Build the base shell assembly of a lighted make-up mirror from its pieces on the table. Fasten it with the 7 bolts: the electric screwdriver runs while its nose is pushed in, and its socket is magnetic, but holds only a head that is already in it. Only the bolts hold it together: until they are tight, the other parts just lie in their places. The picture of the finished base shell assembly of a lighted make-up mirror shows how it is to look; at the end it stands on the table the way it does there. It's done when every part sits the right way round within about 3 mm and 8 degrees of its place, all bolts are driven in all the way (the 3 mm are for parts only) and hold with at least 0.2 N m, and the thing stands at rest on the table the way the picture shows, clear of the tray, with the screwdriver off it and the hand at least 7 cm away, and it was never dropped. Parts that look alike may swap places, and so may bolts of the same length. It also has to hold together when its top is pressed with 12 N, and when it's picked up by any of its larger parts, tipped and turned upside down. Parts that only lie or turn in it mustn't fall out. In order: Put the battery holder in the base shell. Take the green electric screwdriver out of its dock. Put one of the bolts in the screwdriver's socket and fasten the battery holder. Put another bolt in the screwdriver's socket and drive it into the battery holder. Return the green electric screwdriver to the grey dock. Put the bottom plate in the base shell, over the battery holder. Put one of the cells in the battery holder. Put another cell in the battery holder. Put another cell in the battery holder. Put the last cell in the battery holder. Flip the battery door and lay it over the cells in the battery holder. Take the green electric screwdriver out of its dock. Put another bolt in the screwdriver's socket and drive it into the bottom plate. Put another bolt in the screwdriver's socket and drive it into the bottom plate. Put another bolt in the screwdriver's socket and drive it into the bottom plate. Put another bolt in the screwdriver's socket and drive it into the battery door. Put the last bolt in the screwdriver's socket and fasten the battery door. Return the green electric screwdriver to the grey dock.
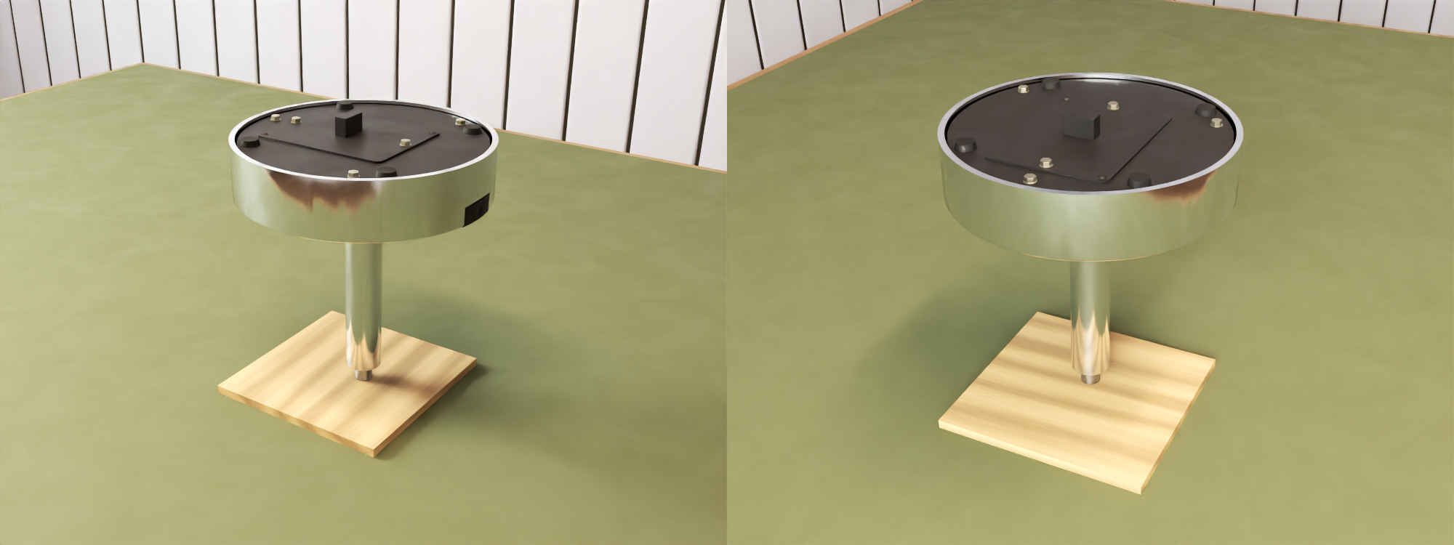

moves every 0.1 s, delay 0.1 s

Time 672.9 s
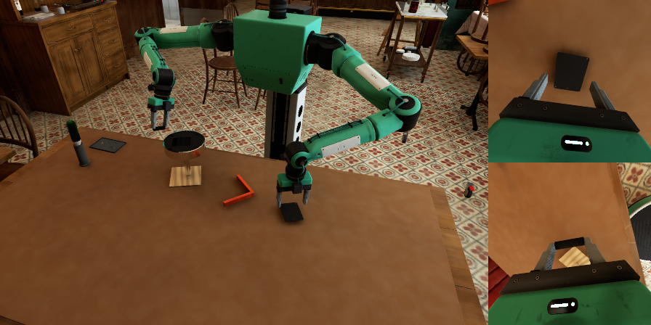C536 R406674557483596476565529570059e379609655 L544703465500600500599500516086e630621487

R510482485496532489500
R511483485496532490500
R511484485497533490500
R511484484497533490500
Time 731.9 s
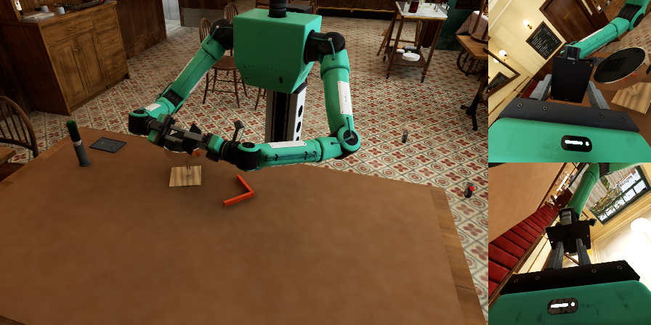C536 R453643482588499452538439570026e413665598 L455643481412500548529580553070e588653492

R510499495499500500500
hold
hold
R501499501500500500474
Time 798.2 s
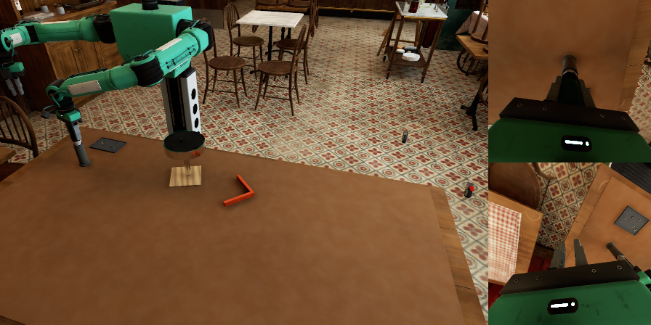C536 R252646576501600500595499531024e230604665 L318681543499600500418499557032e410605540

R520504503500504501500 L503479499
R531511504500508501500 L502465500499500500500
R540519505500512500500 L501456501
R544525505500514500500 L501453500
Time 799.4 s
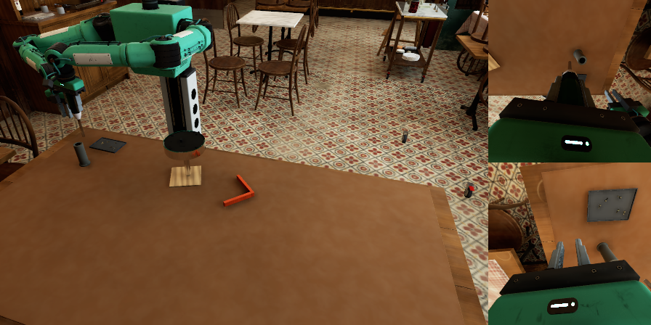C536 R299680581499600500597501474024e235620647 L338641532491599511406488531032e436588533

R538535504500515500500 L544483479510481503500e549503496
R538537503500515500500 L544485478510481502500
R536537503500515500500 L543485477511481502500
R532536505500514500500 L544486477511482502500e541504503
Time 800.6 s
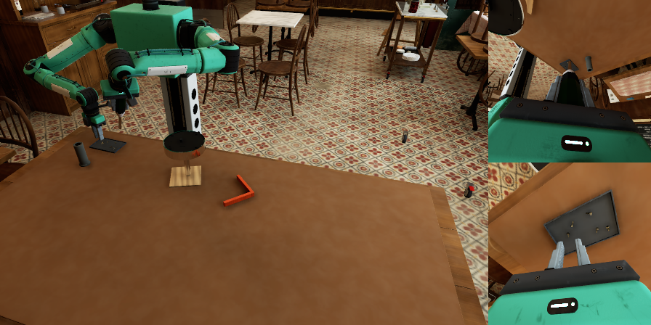C536 R322706583499600500583501444024e246641633 L397626502464582544417494444032e485593538

L536494487510489498500
L525496492506494499500
L514498497502498499500
L505499500
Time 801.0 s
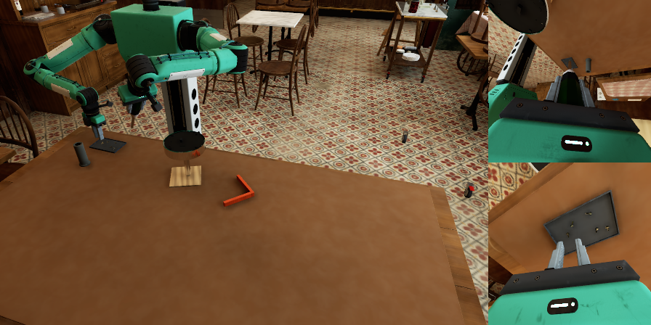C536 R323706583499600500583501444024e246641633 L407625499462579548422500438032e491593541

L500498501500500500500
hold
hold
hold
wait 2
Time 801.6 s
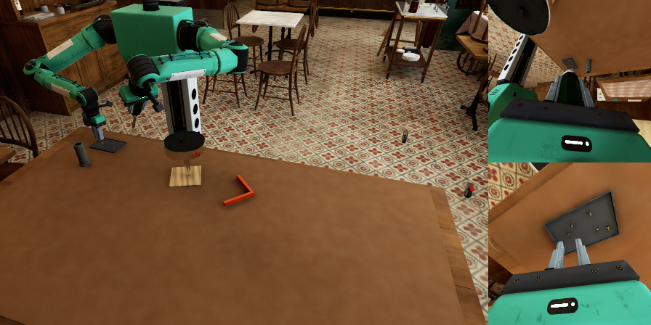C536 R322706583499600500583501444024e246641633 L406625498462579548422500438032e491593541

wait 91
R500502501500500500485
R499507501500501500500
R499513501
R499516501500501500500
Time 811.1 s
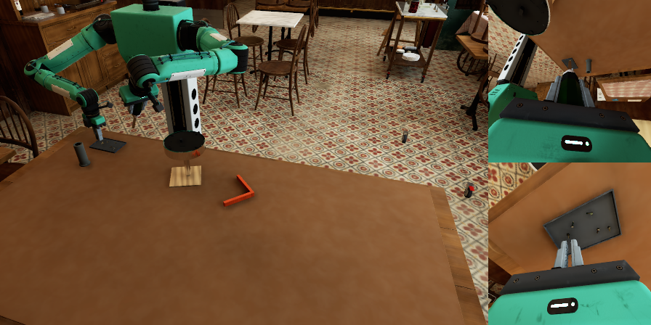C536 R322709583499600500582501443008e246642634 L407625498462579548422500438032e491593541

R499515500
R499512501
R500508502
R500503501
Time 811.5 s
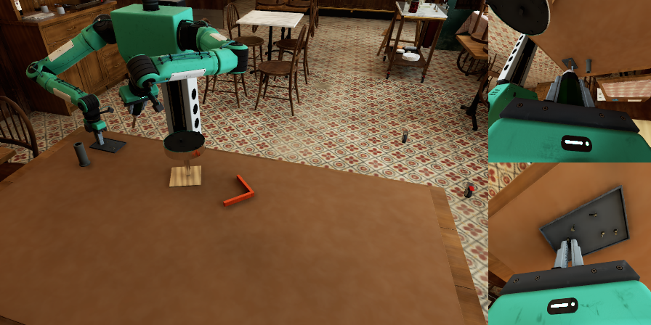C536 R322715583499600500582501443008e247645635 L406625498462579548422500438032e491593541

hold
R500500501500501500492
hold
hold
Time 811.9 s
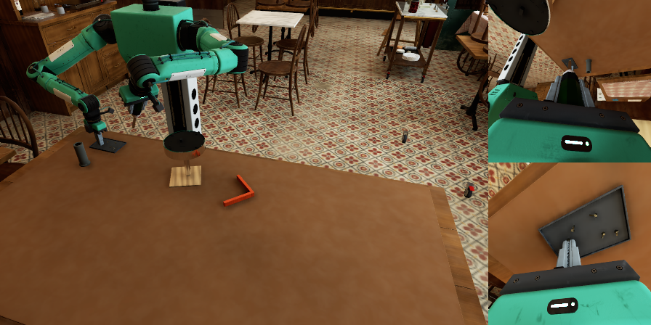C536 R322715583499600500581501442002e247645635 L407625498462579548422500438032e491593540

hold
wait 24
R500499501 L500498502
R500494501 L498499505
R500487500499499500500 L496501508
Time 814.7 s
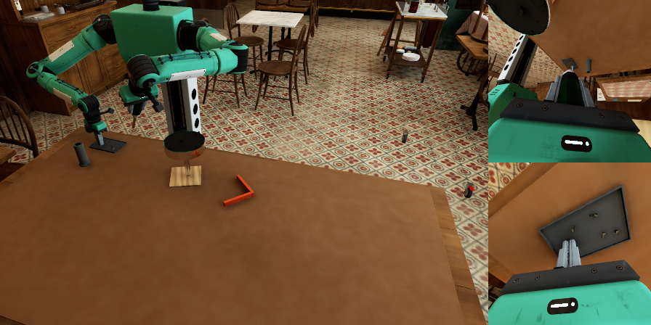C536 R322715583499600500581501442002e247645635 L406625499462579548422500438032e491593541

R503478497499493499500 L491505514
R507472493498486499500e499486488 L487511519
R510474489497477498500 L485515521
R512480487496470498500 L486516520
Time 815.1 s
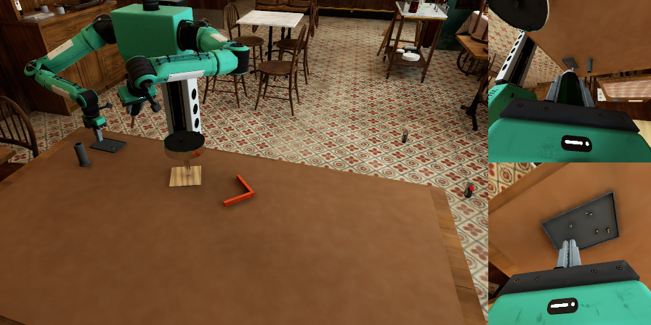C536 R324704580501600497591498459002e246639631 L401630506462579548422500438032e492595541

R512485488495467498500 L490512515
R513486489494466498500 L493506510
R513486488494467499500 L497501506
R514485487493467500500
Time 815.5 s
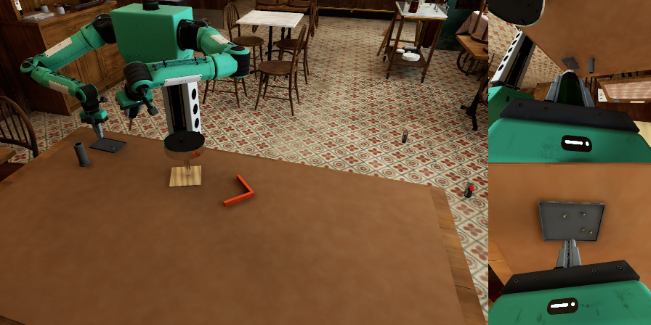C536 R329699575506600492600495502002e247636626 L398634510462579548422500438032e492597541

R514486486493467500500e503488484
R515487487493466500500
R515486486492466501500
R514486487492467502500 L500498501
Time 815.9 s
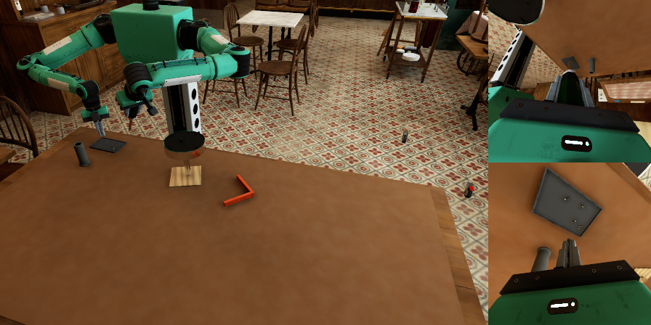C536 R336693568511598485583499555002e248631619 L398634510462579548422500438032e492597541

R514487487492467502500
R514488486491467502500
R514488486490467503500e505487486
R514488486490468504500
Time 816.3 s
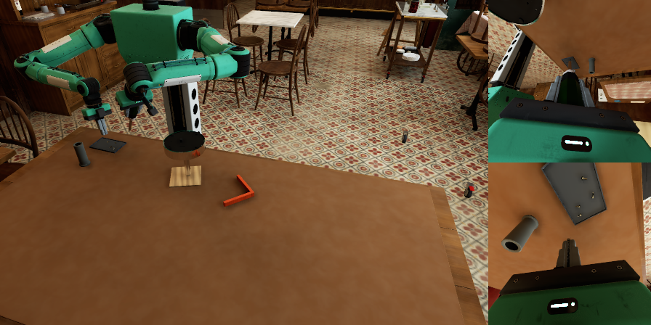C536 R342688561516597480547511587002e250627613 L398634510462579548422500438032e492597541

R514488486490468504500
R514488486490468504500
R514488486489468505500
R514488486489468506500
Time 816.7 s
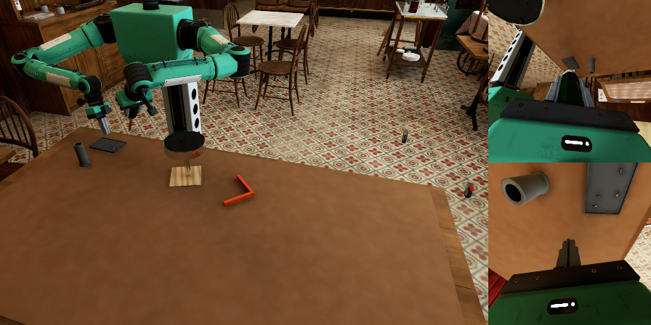C536 R347683555520595475507524597002e253622608 L398634510462579548422500438032e492597541

R514488486489468506500e507485485
R514488486488469506500
R515488486487469507500
R515489487487469507500
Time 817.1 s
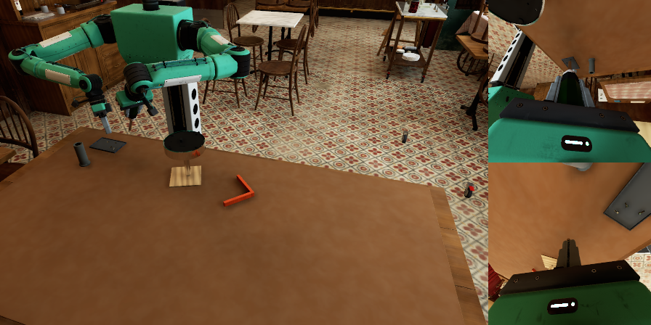C536 R354679549525592469461539584002e256616602 L398634510462579548422500438032e492597541

R515489487487469508500
R516489487487470508500
R515489486486470509500e511483486
R514490486486471509500
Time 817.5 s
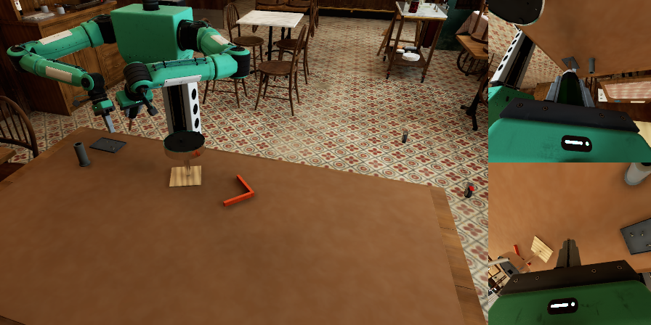C536 R360674543529589464425544549002e260610596 L398634510462579548422500438032e492597541

R513491485485471510500
R514491485485471510500
R514491485485471511500
R515490485484472511500
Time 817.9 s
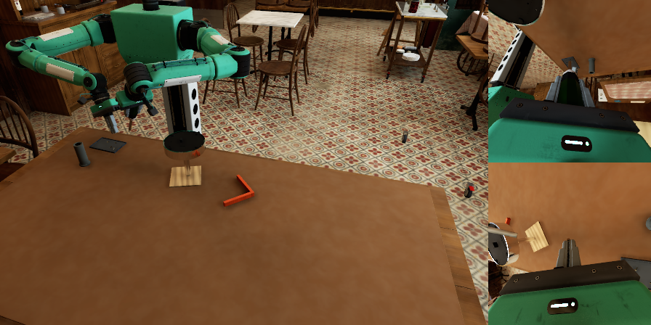C536 R366671536533585459407537503002e264604591 L398634510462579548422500438032e492597541

R514490486484472512500
R514490486484473512500e514480489
R513490486484474511500 Le497498499
R512491486486477510500
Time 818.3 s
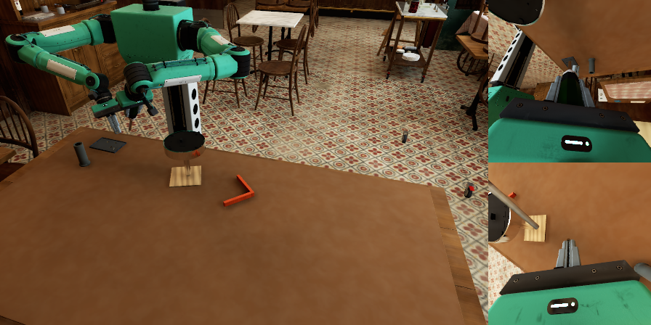C536 R373667529536581453411516458002e270596587 L398635510462579548422500438032e492598541

R511490487489483508500
R510494491493490505500
R506496495497496502500
R502498499499499501500
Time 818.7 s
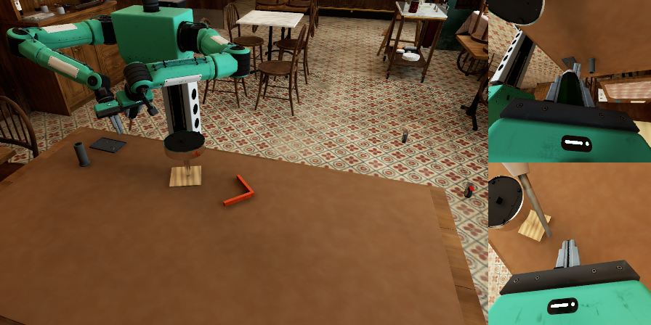C536 R378664524539578451421500438002e274592584 L398634510462579548422500438032e493596541

hold
R499499502
hold
hold
hold
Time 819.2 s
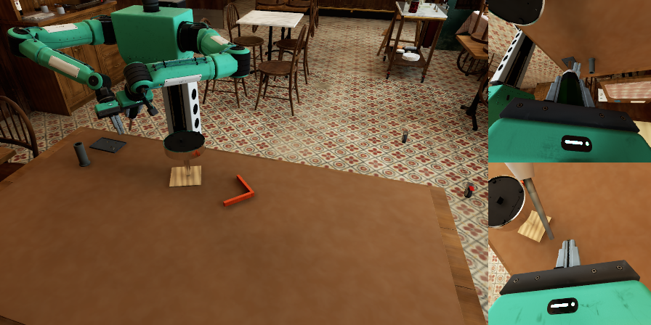C536 R378664523538578451421500438002e275592584 L398634510462579548422500438032e493596541

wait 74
L499498501498504503500
L500498501495509506500
L500498501494512507500
L500498502494513508500
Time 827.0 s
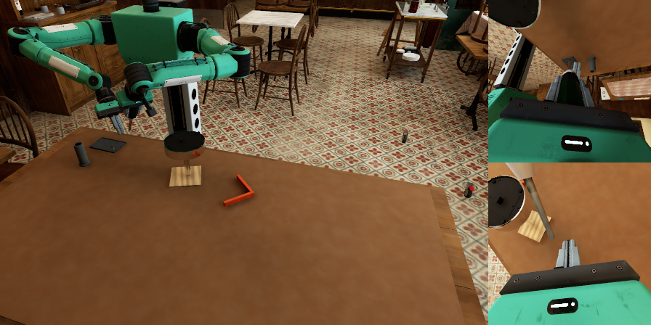C536 R378664523538578451421500438002e275592584 L398634510462579547417493445032e493598541

L499499502494514508500
L500498502494513508500
L499498501494513508500
L499498501494512507500
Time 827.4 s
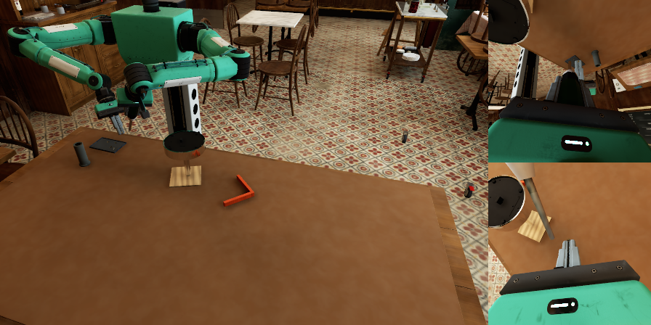C536 R378664523538578451421500438002e275592584 L398634510462579548409478464032e492600541

L499498501495508505500
hold
L500498502
hold
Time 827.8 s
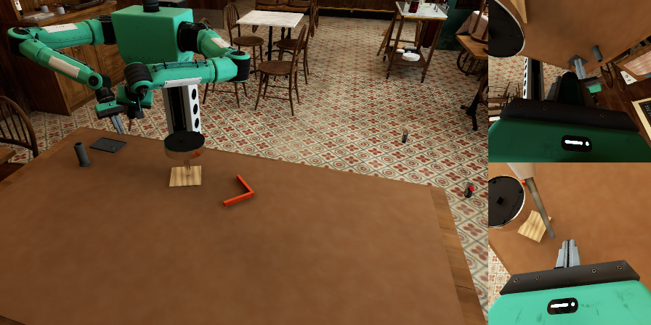C536 R378664523538578451421500438002e275592584 L398634510462579547408471474032e492601541

hold
L499498501500501500500
hold
L499498502500500500500
hold
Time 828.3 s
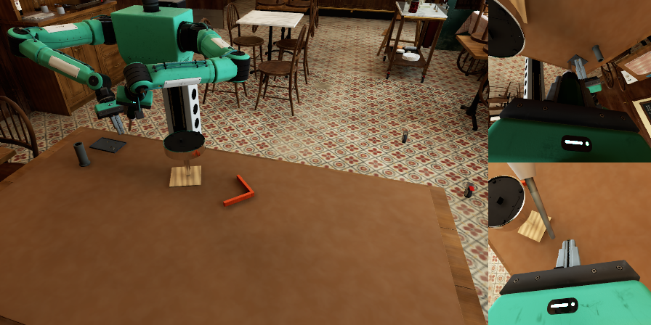C536 R378664523538578451421500438002e275592584 L398634510462579548408471474032e492601541

hold
hold
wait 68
R502499503 L500498501501499500500
R506499505 L500498501501498499500
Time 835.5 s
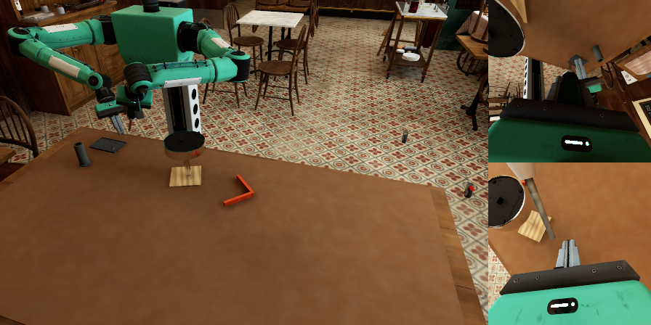C536 R378664524538578451421500438002e275592584 L398634510462579548408471474032e492601541

R511500508499500499500
R514501510
R511500508
R507497505
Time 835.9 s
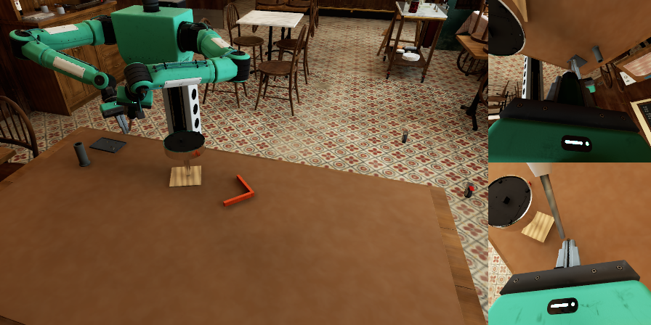C536 R383665526539577450421500438002e277594582 L398635510462579548408472472032e492601541

R503497503
R500497502
hold
hold
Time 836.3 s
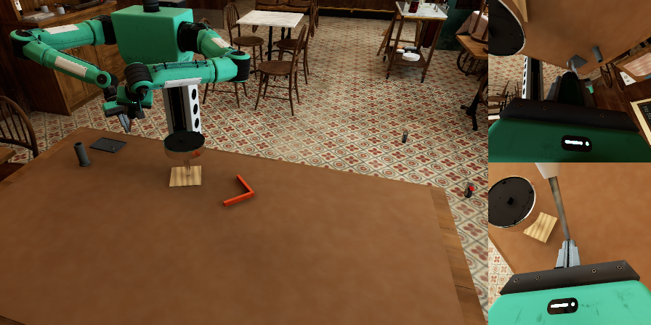C536 R384664527539577450421500438002e278593582 L398635510462579548408472472032e492601541

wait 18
R500499501
hold
R501499501
hold
R500498501
R500496500
